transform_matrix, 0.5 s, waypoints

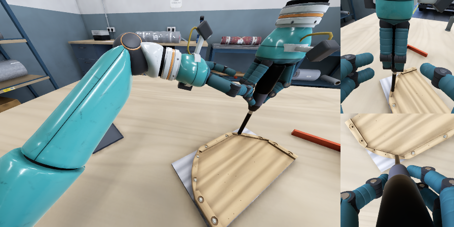R 498 -152 156, -1 1 -100, -25 97 1, 17, tips 0 -17 144, 12 20 146, -12 14 146. L 473 -83 201, 25 -94 -25, -97 -26 0, 61, tips 0 39 139, 12 -39 140, -12 -39 140. Base. Head 12 36. Camera 194 18 297, 79 16 -59, 20 -98 0
right matrix: -0.968 -0.252 -0.012 0.498 -0.252 0.968 0.008 -0.152 0.009 0.010 -1.000 0.156; gripper: 0.017; thumb: 0.000 -0.017 0.144; index: 0.012 0.020 0.146; middle: -0.012 0.014 0.146
left matrix: 0.064 -0.966 0.250 0.473 -0.242 -0.258 -0.935 -0.083 0.968 -0.001 -0.251 0.201; gripper: 0.061; thumb: 0.000 0.039 0.139; index: 0.012 -0.039 0.140; middle: -0.012 -0.039 0.140
base: 0.000 0.000 0.000
head: 0.205 0.629

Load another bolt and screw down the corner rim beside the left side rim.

right matrix: -0.968 -0.252 -0.014 0.498 -0.252 0.968 0.008 -0.153 0.012 0.011 -1.000 0.155; gripper: 0.003; thumb: 0.000 -0.003 0.139; index: 0.012 0.000 0.138; middle: -0.012 0.010 0.144
left matrix: 0.036 -0.967 0.253 0.482 -0.131 -0.256 -0.958 -0.122 0.991 0.001 -0.135 0.202; gripper: 0.060; thumb: 0.000 0.040 0.138; index: 0.012 -0.038 0.139; middle: -0.012 -0.038 0.139
head: 0.204 0.629
